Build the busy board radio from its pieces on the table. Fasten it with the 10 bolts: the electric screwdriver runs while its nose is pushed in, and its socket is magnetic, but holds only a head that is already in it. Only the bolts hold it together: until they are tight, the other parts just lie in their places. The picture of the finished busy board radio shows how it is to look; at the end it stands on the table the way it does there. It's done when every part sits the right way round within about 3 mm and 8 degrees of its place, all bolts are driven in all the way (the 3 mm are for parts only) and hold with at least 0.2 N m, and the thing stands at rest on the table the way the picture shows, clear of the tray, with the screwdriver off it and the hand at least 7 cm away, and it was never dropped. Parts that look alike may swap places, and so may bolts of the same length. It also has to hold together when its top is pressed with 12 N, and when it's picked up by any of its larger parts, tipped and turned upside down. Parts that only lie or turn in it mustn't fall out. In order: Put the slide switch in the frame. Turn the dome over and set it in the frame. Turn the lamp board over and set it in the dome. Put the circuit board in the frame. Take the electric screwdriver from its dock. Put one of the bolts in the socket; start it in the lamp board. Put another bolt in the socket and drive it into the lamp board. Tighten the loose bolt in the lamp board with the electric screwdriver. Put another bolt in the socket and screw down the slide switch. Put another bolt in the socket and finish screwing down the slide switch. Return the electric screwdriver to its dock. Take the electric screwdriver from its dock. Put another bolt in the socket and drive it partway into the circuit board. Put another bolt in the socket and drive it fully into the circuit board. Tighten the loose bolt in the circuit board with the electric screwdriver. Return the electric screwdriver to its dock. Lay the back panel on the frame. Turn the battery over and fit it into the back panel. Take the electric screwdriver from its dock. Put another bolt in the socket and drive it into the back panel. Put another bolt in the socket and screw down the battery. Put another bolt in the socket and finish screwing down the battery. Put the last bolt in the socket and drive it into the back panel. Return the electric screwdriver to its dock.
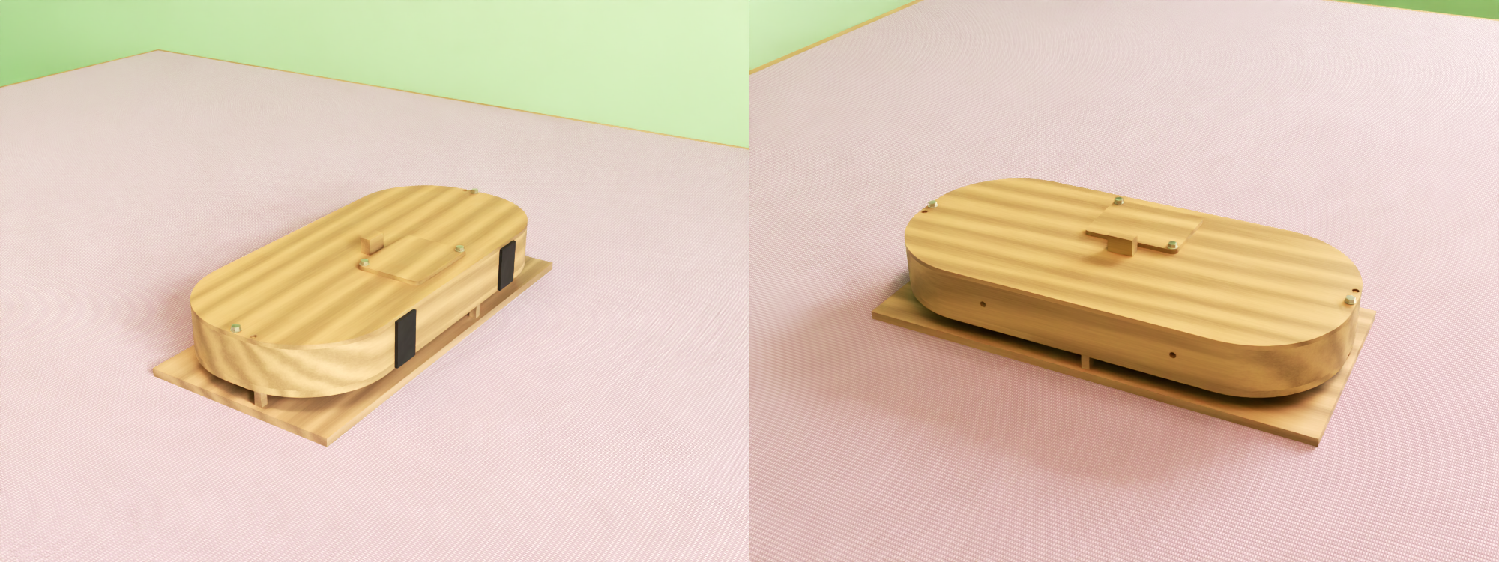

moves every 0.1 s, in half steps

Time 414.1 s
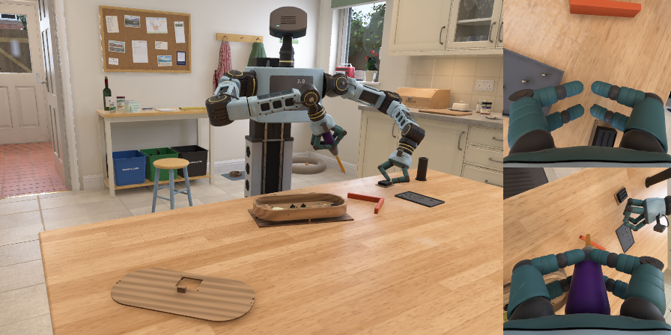C514 R572566595545586525588453500004t519490607i519510607m481512607r481488607e474533589 L641605617461589476416477549008t519512609i519488609m481488609r481512609e659533705

R412490417501528534500 L594500431552416473500
R410494417499528535500 L594498431547412469500
R407496417496530534500 L592498435540414469500
R406498415495530532500 L582502442532422468500
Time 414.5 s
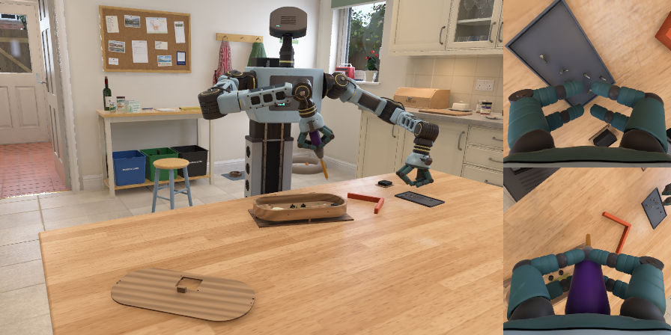C514 R557565580531593518595471485004t519490607i519510607m481512607r481488607e468528588 L658605606485598489401485495009t519512609i519488609m481488609r481512609e657542689

R406502415494530531500e473470501 L568508453525434470500
R409500416493530532500 L548516466518452474500
R409500416493532532500 L532520480511468482500
R406498415490532531500 L517520490505484488500
